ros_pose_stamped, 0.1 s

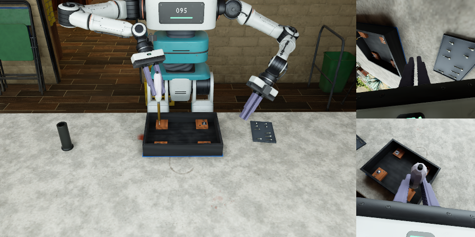R 463 -98 194, 57 29 -77, 45 -89 0, 28. L 458 265 68, 37 -53 -77, -3 82 -57, 9. Base. Camera 1538 -31 781, -83 1 -56, 1 100 0
right_pose: {position: {x: 0.4629, y: -0.0976, z: 0.1938}, orientation: {x: -0.914, y: -0.218, z: -0.332, w: 0.080}}
right_gripper: {position: 0.0281}
left_pose: {position: {x: 0.4575, y: 0.2652, z: 0.0681}, orientation: {x: -0.069, y: 0.937, z: -0.294, w: 0.177}}
left_gripper: {position: 0.0086}
base: {forward: 0.0000, left: 0.0000, turn_left: 0.000}

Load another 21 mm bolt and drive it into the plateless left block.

right_pose: {position: {x: 0.4625, y: -0.0976, z: 0.1949}, orientation: {x: -0.914, y: -0.219, z: -0.333, w: 0.080}}
right_gripper: {position: 0.0002}
left_pose: {position: {x: 0.4568, y: 0.2698, z: 0.0665}, orientation: {x: 0.004, y: 0.949, z: -0.256, w: 0.183}}
left_gripper: {position: 0.0093}
